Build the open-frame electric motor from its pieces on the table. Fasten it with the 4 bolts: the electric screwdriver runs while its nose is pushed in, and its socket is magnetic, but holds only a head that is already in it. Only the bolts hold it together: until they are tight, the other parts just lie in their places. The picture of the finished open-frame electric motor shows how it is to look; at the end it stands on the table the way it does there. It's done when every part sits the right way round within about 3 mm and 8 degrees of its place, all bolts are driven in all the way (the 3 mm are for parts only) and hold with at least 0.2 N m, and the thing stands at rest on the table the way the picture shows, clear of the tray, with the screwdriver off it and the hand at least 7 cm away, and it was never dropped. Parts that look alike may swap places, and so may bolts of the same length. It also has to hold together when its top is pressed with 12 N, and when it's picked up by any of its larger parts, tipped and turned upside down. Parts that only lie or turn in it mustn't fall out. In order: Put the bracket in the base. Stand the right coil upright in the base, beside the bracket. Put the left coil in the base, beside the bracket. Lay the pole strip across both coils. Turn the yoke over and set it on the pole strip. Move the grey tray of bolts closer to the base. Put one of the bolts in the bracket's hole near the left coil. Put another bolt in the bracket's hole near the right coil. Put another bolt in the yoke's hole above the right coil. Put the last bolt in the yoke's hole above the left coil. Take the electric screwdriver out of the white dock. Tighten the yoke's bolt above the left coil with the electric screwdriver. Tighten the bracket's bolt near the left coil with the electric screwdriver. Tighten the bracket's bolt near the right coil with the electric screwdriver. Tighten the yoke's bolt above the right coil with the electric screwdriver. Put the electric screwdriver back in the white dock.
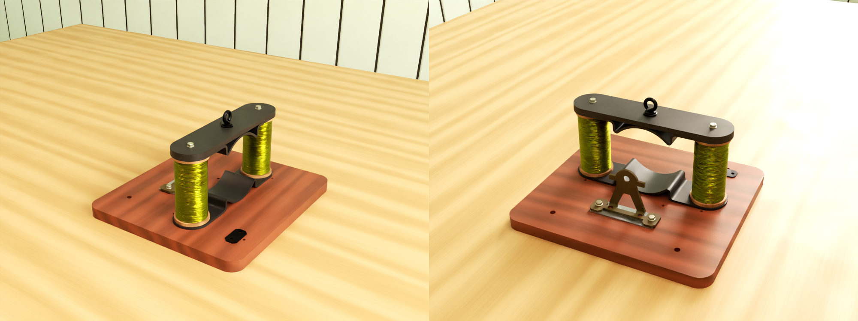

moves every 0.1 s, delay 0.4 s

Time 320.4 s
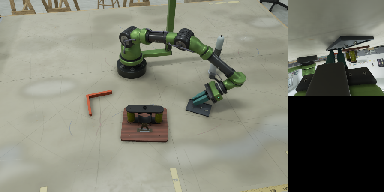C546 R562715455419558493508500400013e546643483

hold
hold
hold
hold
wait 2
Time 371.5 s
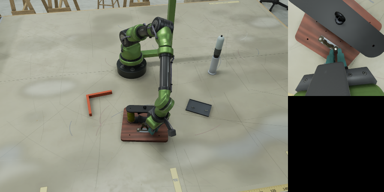C546 R510714412484597516574500568013e520621471

hold
hold
hold
hold
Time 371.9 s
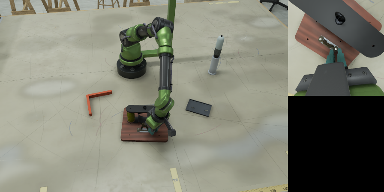C546 R510714412484597516574500568013e520621471

hold
hold
hold
hold
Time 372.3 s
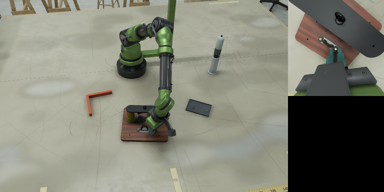C546 R510714412484597516574500568013e520621471

hold
hold
hold
hold
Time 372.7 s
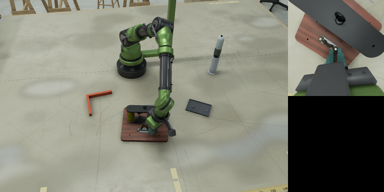C546 R510714412484597516574500568013e520621471

hold
hold
hold
hold
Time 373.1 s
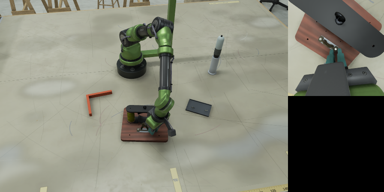C546 R510714412484597516574500568013e520621471

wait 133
R500499500
R501496499
R503492497
R507488495500500499500
R512486494501499498500
R522488494501495493500
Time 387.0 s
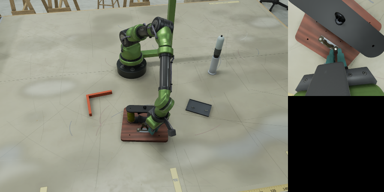C546 R511713412484597516574500568013e520621471

R533492494502490487500
R543495497502486481500
R549498502501484477505
R553498507499483475500
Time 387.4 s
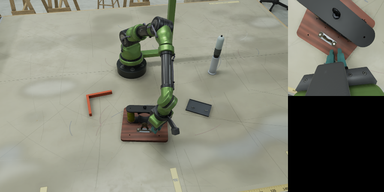C546 R515708409487598517573498569013e520621471

R554499511498483475500
R552499517496483475500
R549500523494483474500
R546500528492484474500
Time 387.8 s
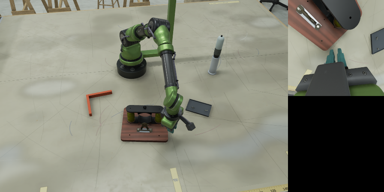C546 R537706410516597518549476584018e515620469

R542501531491485475500
R538501534490486475500
R533501537489487475500
R526502537488489477500
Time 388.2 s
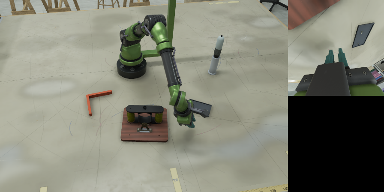C546 R556706417543588519519471594018e513617470

R520503535488491479500
R514507529491494485500
R509510522495496491500
R504510513498498495500
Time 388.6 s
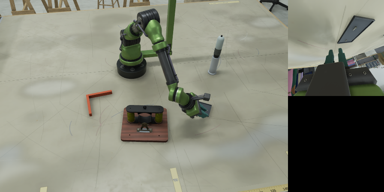C546 R573707434571568516489488599018e504612471

R501510505499499498500
R500507501
hold
hold
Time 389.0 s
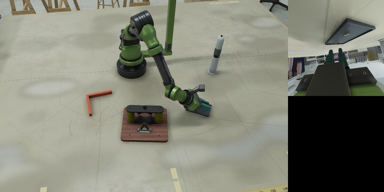C546 R578710443580558515481499598018e500614468

hold
hold
hold
hold
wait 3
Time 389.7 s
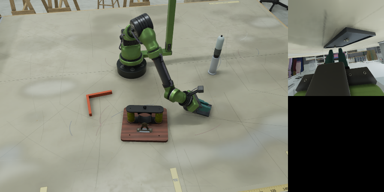C546 R578712444580557515481500598018e500616466

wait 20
R500503500
R500505500
R500506500
R500505500
R500504500
R500503499
hold
hold
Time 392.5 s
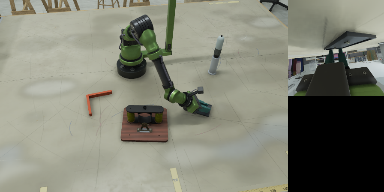C546 R578714444580557515481500598018e500617465

R500501500500500500482
hold
hold
hold
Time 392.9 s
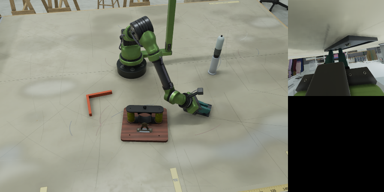C546 R578715444581557516481500598018e500618465

hold
hold
hold
hold
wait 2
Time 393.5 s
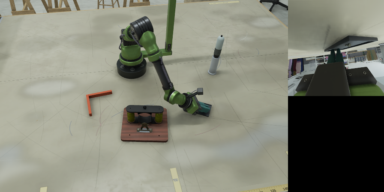C546 R578715444581557515481500598006e500618465

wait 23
R500499500
R500494500
R498486500498499502500
R494477499495498505500
R487471497491495510500
R474470494485491515500
R463472491482488519500
R456476489482486521500
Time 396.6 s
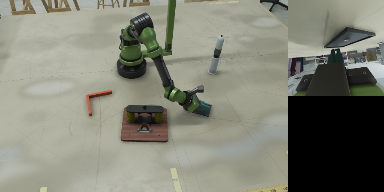C546 R577709443578560514480503598006e500612469

R453480488484484522500
R450483487485483523500
R449486486486483524500
R449489487488482524500
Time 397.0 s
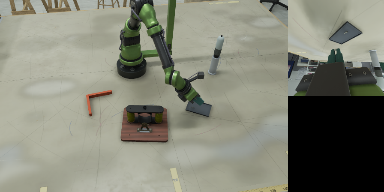C546 R565699441561579509465517592006e500602482

R451491487490482524500
R454493488492483522500
R459495489494485519500
R466500491497490514500
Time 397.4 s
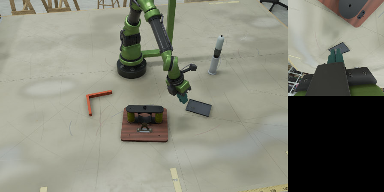C546 R540691435526597500434517573006e499594495

R476505493498494509500
R488509496499497504500
R496508498
R499505499
